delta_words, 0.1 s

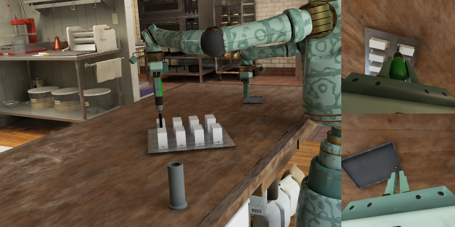R 356 435 1956, -5 99 -14, -34 -14 -93, 9. L -70 288 1462, 0 100 0, -6 0 100, 34. Base. Camera 476, -2 25 97, 100 7 0

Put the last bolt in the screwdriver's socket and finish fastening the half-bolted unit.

R right 0 open 1 L right 0 tipaway 0 close 33 B500500500
